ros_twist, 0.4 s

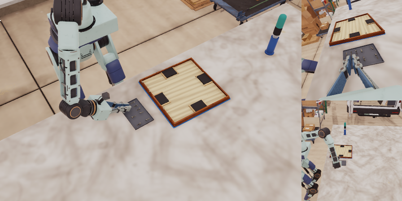R 455 -19 37, -2 81 -58, 100 2 0, 6. Base. Camera 1208 -375 1099, -53 34 -78, 56 83 -1

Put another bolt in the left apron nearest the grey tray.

twist: {linear: {x: 0.101, y: 0.097, z: 0.069}, angular: {x: -0.91, y: -0.03, z: 0.08}}
gripper: {position: 0.005}
cmd_vel: {linear: {x: 0.000, y: 0.000}, angular: {z: 0.000}}
